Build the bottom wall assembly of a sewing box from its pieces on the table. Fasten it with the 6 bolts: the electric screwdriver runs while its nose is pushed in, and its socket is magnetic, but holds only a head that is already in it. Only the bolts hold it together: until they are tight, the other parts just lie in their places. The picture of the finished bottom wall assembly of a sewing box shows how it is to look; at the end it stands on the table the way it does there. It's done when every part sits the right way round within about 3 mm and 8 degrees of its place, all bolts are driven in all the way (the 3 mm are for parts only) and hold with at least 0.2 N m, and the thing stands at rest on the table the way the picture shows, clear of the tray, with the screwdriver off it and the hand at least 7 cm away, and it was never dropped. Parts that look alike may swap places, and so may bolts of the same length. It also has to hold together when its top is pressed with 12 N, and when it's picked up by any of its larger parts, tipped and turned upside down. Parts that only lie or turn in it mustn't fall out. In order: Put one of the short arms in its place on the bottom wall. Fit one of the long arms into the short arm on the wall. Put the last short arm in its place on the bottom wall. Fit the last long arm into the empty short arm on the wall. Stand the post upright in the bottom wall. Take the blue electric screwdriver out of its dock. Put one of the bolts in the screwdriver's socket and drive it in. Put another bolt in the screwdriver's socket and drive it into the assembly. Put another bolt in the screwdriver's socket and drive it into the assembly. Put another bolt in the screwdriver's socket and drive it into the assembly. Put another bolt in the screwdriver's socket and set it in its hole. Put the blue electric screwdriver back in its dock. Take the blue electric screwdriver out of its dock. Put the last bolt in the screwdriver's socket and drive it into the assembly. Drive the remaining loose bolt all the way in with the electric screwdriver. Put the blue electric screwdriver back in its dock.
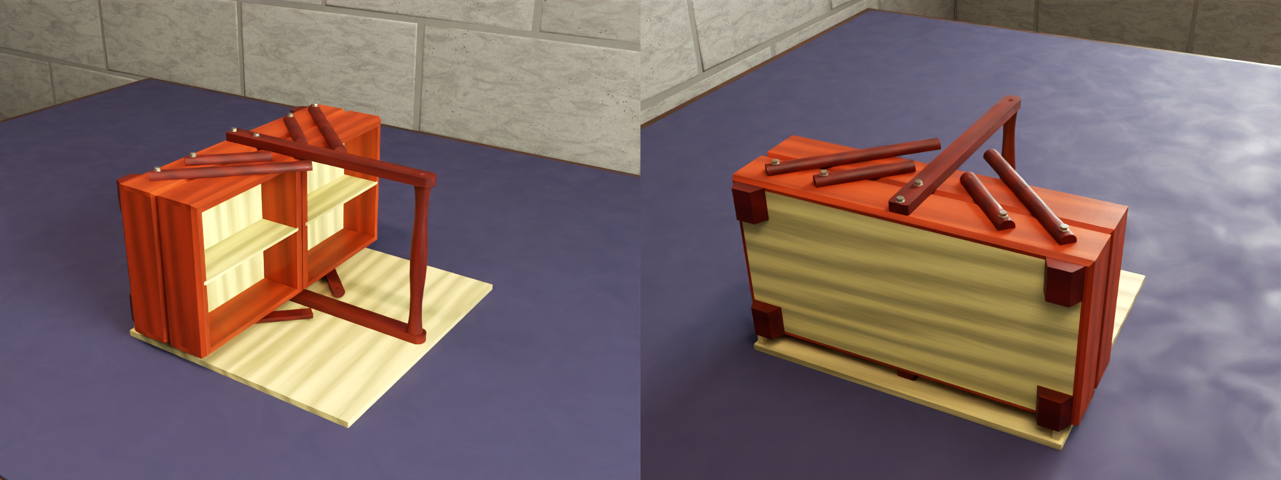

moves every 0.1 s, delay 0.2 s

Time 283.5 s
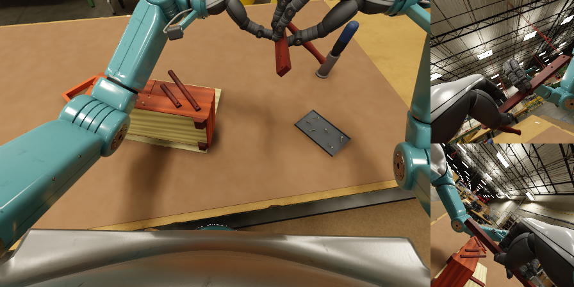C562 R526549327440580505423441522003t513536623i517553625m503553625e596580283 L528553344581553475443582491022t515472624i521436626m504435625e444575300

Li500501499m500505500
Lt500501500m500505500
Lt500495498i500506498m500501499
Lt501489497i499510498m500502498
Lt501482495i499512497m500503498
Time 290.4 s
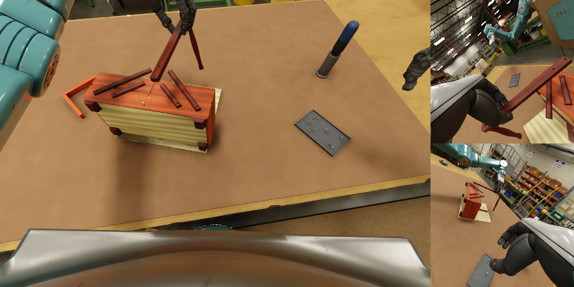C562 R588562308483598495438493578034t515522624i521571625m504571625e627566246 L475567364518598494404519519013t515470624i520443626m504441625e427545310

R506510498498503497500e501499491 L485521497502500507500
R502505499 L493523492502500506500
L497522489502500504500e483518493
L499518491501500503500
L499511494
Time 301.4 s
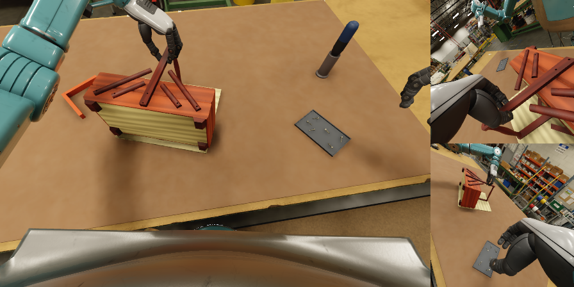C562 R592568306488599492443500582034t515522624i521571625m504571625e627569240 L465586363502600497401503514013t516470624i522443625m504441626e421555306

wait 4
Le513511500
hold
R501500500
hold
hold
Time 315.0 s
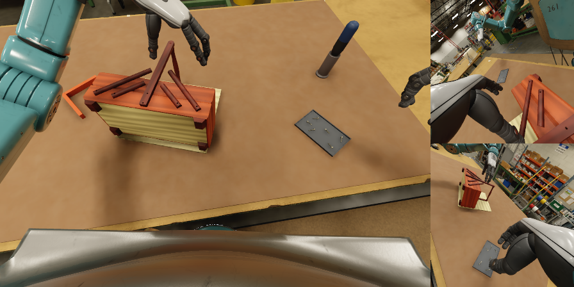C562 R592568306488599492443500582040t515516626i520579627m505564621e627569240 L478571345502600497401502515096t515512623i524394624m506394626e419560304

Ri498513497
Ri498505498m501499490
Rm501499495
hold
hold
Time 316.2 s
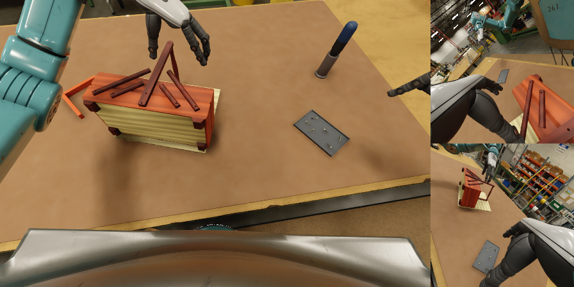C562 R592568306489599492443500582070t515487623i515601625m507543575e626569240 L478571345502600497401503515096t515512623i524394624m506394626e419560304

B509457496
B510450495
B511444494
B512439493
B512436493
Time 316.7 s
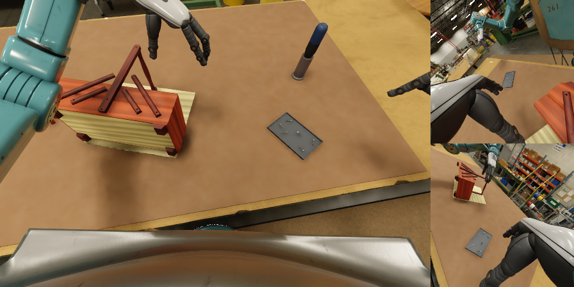C562 R592568306489599492443500582070t515487623i515601625m507543575e624569240 L478571345502600497401502515096t515512623i524394624m506394626e416560303

B513435493
B513435493
B512437493
B512440493
B511444493
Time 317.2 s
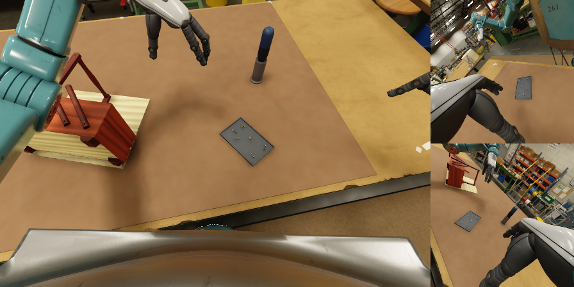C562 R592569306488599492443500582070t515487623i515601625m507543575e626569240 L478571345502600496401502515096t515512623i524394624m506394626e419560304

B510450494
B508458496
B507466497
B505475497
B503484498
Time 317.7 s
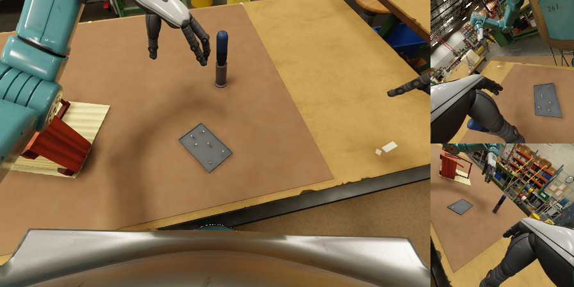C562 R592569306488599492443500582070t515487623i515601625m507543575e626569240 L477571345502600497401502515096t515512623i524394624m506394626e419560304

L499500500
hold
hold
hold
hold
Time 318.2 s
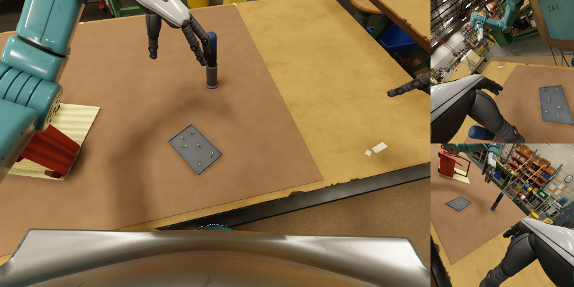C562 R592568306488599492443500582070t515487623i515601625m507543575e627569240 L478571345502600497401502515096t515512623i524394624m506394626e419560304

hold
hold
hold
R500500500
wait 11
Rt500502501i500499500 Lt500499501i500502501m500501500
R492500501500498500500t500507501i500494500 L501497502500498500500t500494501i500507501m500507499
R482500503500496500500t500512502i500490500 L502494505500494500500t500489501i500512501m500511499
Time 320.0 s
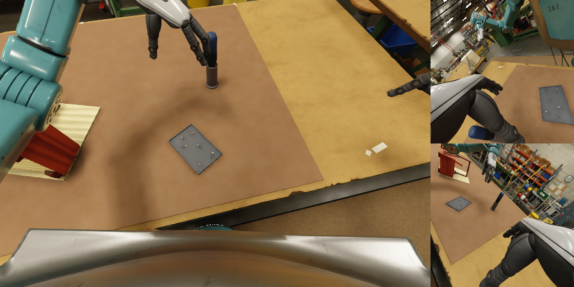C562 R592568306488599492443500582070t515487623i515601625m507543575e627569240 L478571345502600497401502515096t515512623i524394624m506394626e419560304

R469500507499493501500t500513501i500492498 L504489510501490501500t500487501i500512500m500512500
R458500510499491501500t500510500i500491490 L505485514501487501500t500489501i500511500m500513501
R451500511500490501500i500489483e503482526 L507484516501485501500t500495499i500505500m500511500
R448500511500490502500t500502497i500490485 L508485517501484501500t500496498i500505500m500505500
R448499511500490502500t500506493i501490492e486504545 L508489518501484501500t500502500i500501500
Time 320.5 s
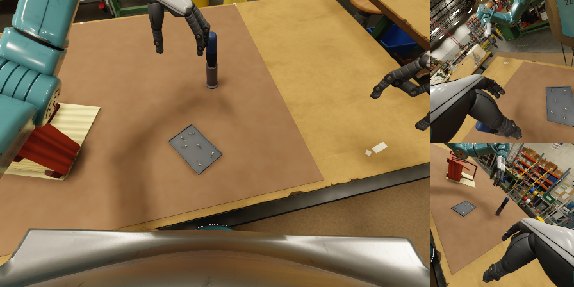C562 R578569309489599489435501576045t515503625i515584620m507543575e629561248 L479566350501600497400501499071t515496626i524411625m506411626e421556306

R447499511500491502500t501511484i502490497 L508493520501485501500t500491500i500508500m500506499
R446500511499492501500t500510484i501490499 L508498521501487501500t501477498i499514499m500513497
R446500511499492501500t500509489i501489500 L509500521501487501500t502464494i499519498m500518496
R447499510500492501500t501509496i501495500 L510502521501487501500t500504499i500496500m500496501
R448499510500493501500t502511499i501496500 L510503521501488501500t499517501i501489501m500489503
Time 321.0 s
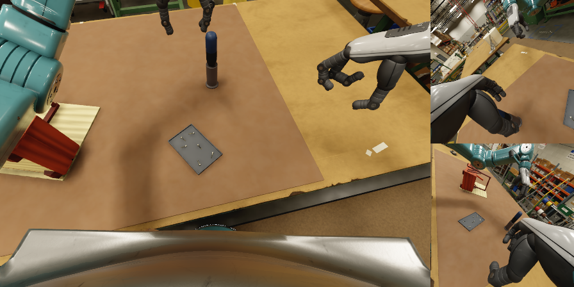C562 R550568314490598486423501564025t516516609i517568608m507543575e617565273 L484562360499600498404499472042t516480624i523423625m506424623e426551308

R449500510500493501500t501510500i500498500 L510503522501488501500
R448500511500493501500t501509500 L510503522501487501500
R448500511500493501500t500499499i501496499m500500499 L510502522501487501500
R448499511500493501500t501505497i502490496m500500497 L510503522501488501500
R451504511500494502500t501512494i503485492m500500497 L510504520501488501500
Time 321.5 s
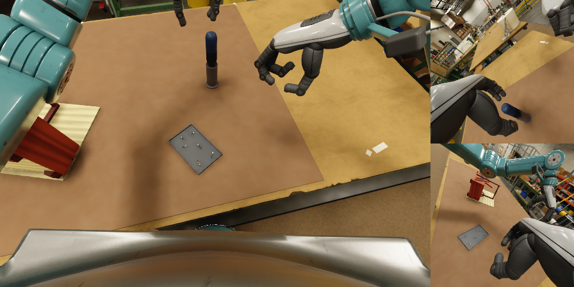C562 R523568319491598484415501553008t517530607i518562608m507543575e596566293 L489563371497600498413497451059t515490624i524416625m506416626e434546310

R454510510500494502500t501515493i502488492m500500497 L509505519501489501500
R460520509500495501500t500498501i498509504m500500502 L507507516500490501500
R464529508500496501500 L506509513500492501500
R469538507500497501500 L505511511501493500500
R472543507500497501500t499497502 L504512510501494500500
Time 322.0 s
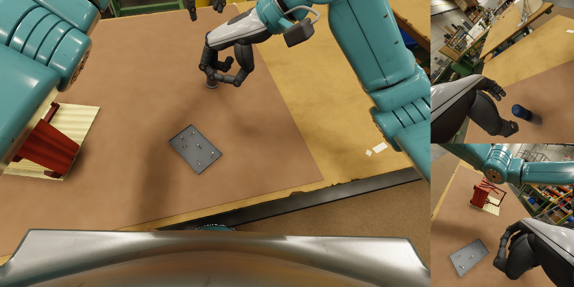C562 R500572324492598482410501544000t518538602i521552603m507543572e580566299 L493566380496600497423495436060t515491624i524416625m506416626e441542311

R473546506500497501500t500499502 L504513508500494501500
R474546506 L504513508500494501500
R475545506501498501500 L504512508501495501500
R477542506501497500500 L503512508501495500500
R481534504500498500500 L503509506500496500500e505495499
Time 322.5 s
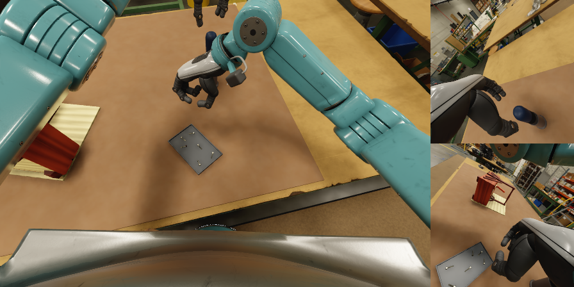C562 R483596327493598480408501538005t518532607i518561608m507543574e567576297 L495573386495600497432494427060t515491624i524416625m506416626e447542310

R487524503 L502507504500497500500
R494513502500500501500
L500502501
R500501500
L500500500
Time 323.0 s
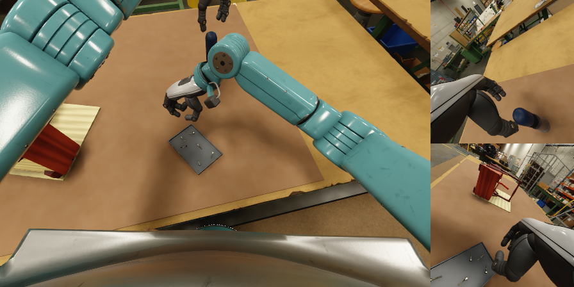C562 R476609329493598480407501536005t518532607i518561608m507543574e562579295 L496577388495600497436494423060t515491624i524416625m506416626e449541310

hold
hold
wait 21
L499504495
L498511489501499501500
L498523487
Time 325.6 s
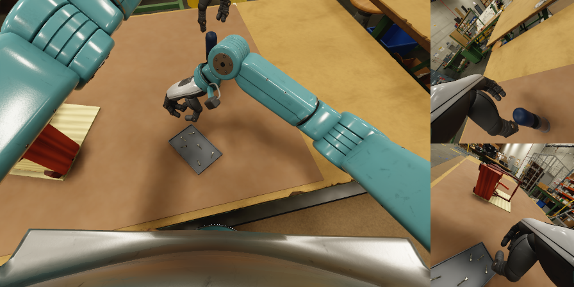C562 R476609329493598480407500536005t518532607i518561608m507543574e562580295 L496577388495600497436495423060t515491624i524416625m506416626e449541310

L498533489
L499536494
L499532499
L500526500i500499500m500499500
L500521500i500499500
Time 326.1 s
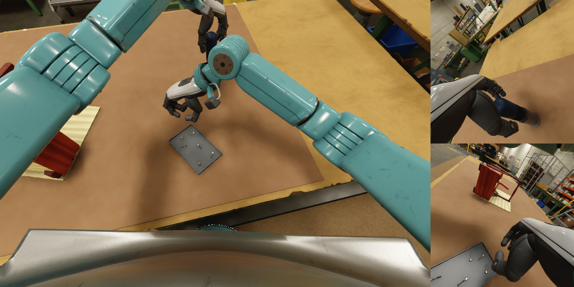C562 R476609329493598480407500536005t518532607i518561608m507543574e562580295 L495591383494600498437495422060t515491624i524416625m506416626e441553309

L500519500t500501500
L500516501
L500511500
L500504500
hold
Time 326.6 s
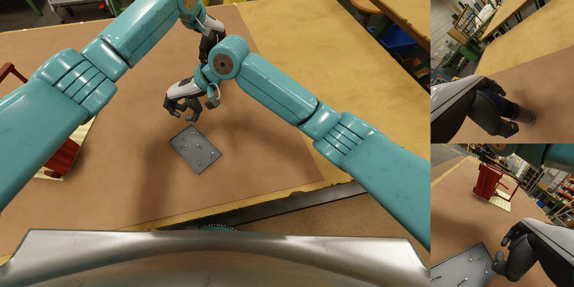C562 R476609329493598480407500536005t518532607i518561608m507543574e562580295 L495601384494600498437494422061t515491624i524415625m506415626e442558307

hold
L500501500
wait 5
L500503500
Lt500501501
L500503500
L500503500
Lt500499500
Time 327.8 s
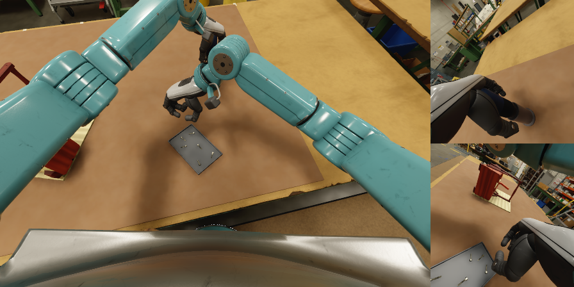C562 R476609329493598480407500536005t518532607i518561608m507543574e562580295 L495602384494600498437495422062t515492624i524415625m506415626e442559307

L500504500
hold
hold
hold
Lt500499499
hold
hold
Le504504498
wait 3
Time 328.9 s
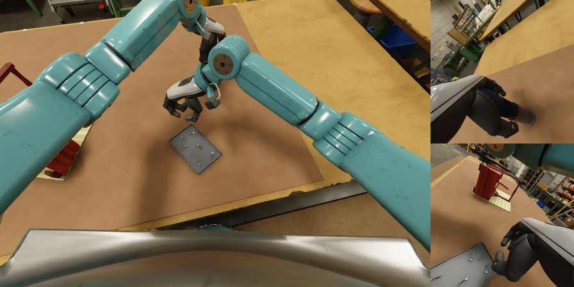C562 R476610329493598480407500536005t518532607i518561608m507543574e562580295 L496602384495600498437495422061t515491624i524415625m506415626e443560307

Lt500499501i500504500m500505500
Li500505500
Lt500499500i500505500m500505500
Lt500501500i500505500m500505500
Lt500501500i500505500m500505500
Li500505500m500506500
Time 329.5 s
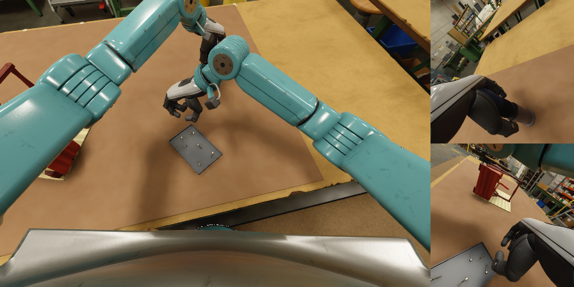C562 R476610329493598480407500536005t518532607i518561608m507543574e562580295 L496602384494600498437495422055t515491624i524420626m506421626e443560307

Li500505500m500506500
Li500505500m500506500
Li500505500m500506500
Li500506500m500506500
Li500506500m500506500
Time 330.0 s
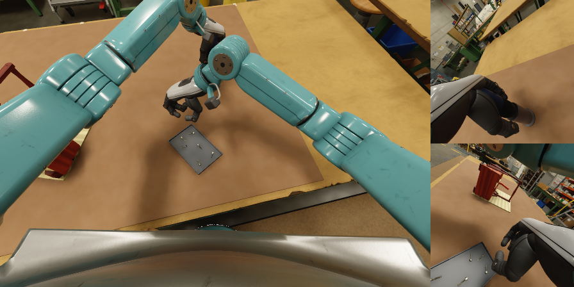C562 R476610329493598480407500536005t518532607i518561608m507543574e562580295 L496602384494600498437495422048t515492625i524428626m506430626e443560307

Li500506500m500506500
Li500506500m500506500
Lt500498500i500501500m500502499
Lt500491500i499503499m500503498
Lt500485499i499505498m500506497
